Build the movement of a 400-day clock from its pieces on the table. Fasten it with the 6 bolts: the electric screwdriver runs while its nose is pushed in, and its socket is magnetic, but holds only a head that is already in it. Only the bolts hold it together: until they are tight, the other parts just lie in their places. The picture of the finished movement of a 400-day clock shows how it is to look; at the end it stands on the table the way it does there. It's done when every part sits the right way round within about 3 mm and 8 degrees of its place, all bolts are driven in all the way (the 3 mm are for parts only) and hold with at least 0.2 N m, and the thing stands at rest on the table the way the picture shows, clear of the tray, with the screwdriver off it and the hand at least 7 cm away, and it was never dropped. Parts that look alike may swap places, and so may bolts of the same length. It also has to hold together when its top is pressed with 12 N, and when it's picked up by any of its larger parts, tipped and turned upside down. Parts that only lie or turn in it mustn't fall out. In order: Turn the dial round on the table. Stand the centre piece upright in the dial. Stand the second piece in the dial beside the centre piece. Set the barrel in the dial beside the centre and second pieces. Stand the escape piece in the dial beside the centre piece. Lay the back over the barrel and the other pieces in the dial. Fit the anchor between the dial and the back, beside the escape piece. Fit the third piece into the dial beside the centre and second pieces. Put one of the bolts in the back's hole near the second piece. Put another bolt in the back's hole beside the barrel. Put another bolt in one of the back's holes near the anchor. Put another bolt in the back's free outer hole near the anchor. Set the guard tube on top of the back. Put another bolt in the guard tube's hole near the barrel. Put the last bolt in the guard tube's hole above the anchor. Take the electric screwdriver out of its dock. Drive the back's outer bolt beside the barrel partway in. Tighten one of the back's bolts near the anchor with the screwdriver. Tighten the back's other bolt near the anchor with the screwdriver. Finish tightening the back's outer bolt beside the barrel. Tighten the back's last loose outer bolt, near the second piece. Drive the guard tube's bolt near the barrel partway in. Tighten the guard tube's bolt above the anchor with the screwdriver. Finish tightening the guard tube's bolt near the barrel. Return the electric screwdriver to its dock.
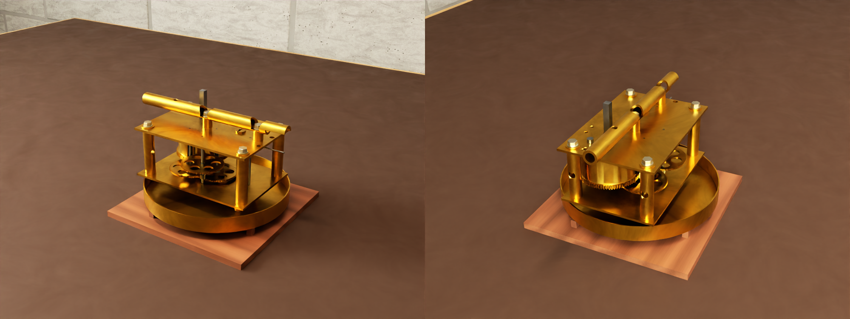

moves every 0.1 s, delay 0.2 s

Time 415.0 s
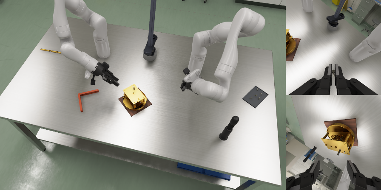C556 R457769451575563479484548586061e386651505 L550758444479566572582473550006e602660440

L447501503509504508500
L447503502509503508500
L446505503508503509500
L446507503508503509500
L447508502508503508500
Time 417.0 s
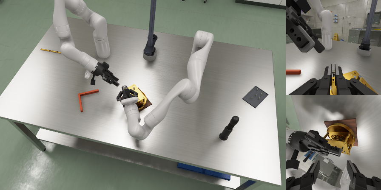C556 R457769451575563479484548586061e386651505 L467781447474516595597499526006e547732407

hold
L500500500
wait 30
L500501500
L500502500
L500503500
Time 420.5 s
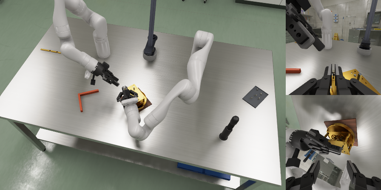C556 R457769451575563479484548586061e386651505 L467781447474516595596499526006e547733407

hold
L499502500
hold
hold
hold
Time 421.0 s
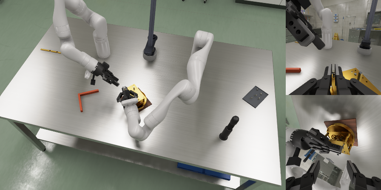C556 R457769451575563479484548586061e386651505 L466783447474516595596499526006e547734407

hold
hold
Le503503499
hold
hold
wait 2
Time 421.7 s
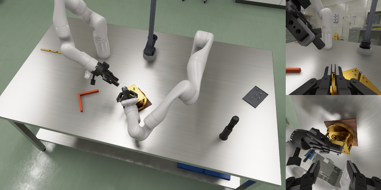C556 R457769451575563479484548586061e386651505 L466783447474516595596499526006e547734407

hold
hold
L500502500
L500504500
hold
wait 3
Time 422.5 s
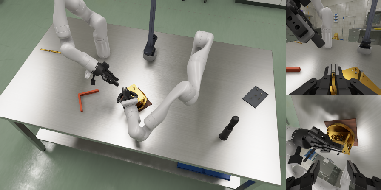C556 R457769451575563479484548586061e386651505 L466784447474516595596499526006e547735407

hold
L500501500
L500502500
L500503500
hold
L500501500500500500514
L500500500500500500507
hold
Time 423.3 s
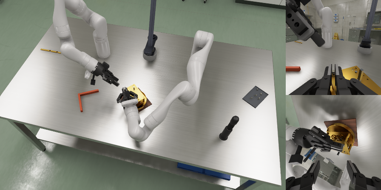C556 R457769451575563479484548586061e386651505 L466785447474516595596499526006e547736407

hold
hold
hold
hold
hold
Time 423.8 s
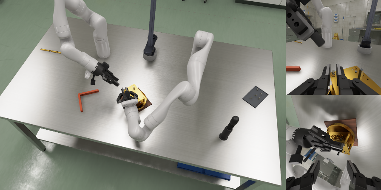C556 R457769451575563479484548586061e386651505 L466785447474516595596499526013e547736407

hold
hold
hold
Le503503499
hold
hold
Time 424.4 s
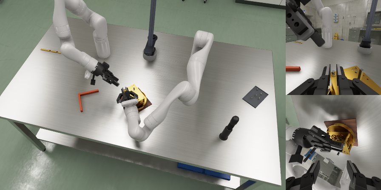C556 R457769451575563479484548586061e386651505 L466785447474516595596499526013e547736407

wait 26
L500499500
L500497500
L500494500
L501486500
L505479500499500498511
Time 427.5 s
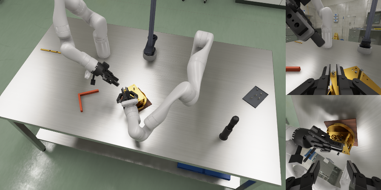C556 R457769451575563479484548586061e386651505 L466784447474516595596499526013e548737406

L514475500498499494500
L525475501498498490500
L535477501497497486500
L541479502496497484500
L546482502495497483500
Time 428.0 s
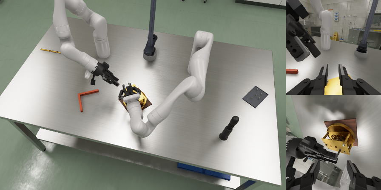C556 R457769451575563479484548586061e386651505 L472774448474520595596492528024e554724406

L550485501495496482500
L552486502495496481500
L553488502495495481500
L552489503495494482500
L553492502495494483500
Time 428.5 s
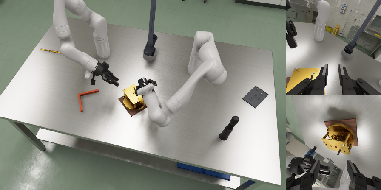C556 R457769451575563479484548586061e386651505 L496765449476535591587465536024e573696411

L552494502495494483500
L552495501495493482500
L552495502495493483500
L552496502494493483500
L551497502494492484500
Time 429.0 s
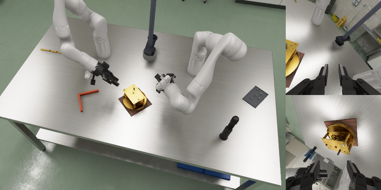C556 R457769451575563479484548586061e385651505 L523761451478549584567445550024e588674424

L551498502494491484500
L552500502495491484500e509473534
L552500503495490485500
L553501502494490485500
L553502502494490485500
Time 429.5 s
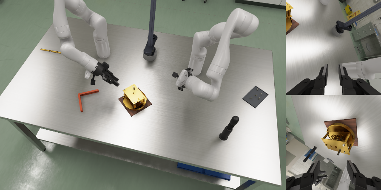C556 R457769451575563479484548586061e386651505 L549760452482563575540435564024e596657443

L551502502494490485500
L550503501494489486500
L549503501493489487500
L549505502493489487500
L549505502493488488500
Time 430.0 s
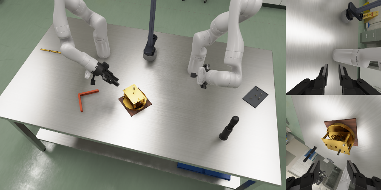C556 R457769451575563479484548586061e386651505 L577761454485575565508435576024e600648459

L549506502494488488500
L550507502493487488500
L550509502493487488500
L550509502493487489500
L549510500493487490500
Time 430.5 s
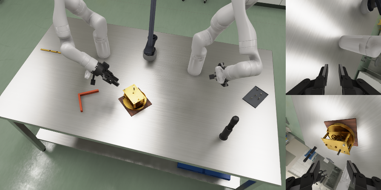C556 R457769451575563479484548586061e386651505 L602764455489584553477446581024e603643471

L548511500492486490500
L548513501492486490500
L547514501492486491500
L547515501492486492500
L546517501492486492500
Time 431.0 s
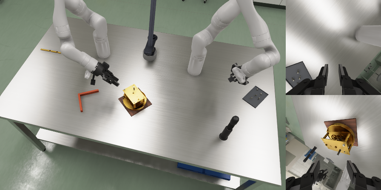C556 R457769451575563479484548586061e386651505 L628770456493591540449462577024e607643476

L546519502492486492500
L544521502492486492500
L543522502491485493500
L541525501491485494500
L541527500491485494500
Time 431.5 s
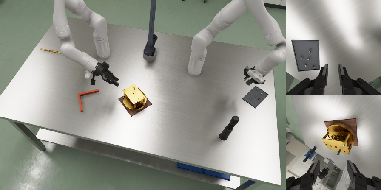C556 R457769451575563479484548586061e386651505 L653779457497597526426481564024e615645476

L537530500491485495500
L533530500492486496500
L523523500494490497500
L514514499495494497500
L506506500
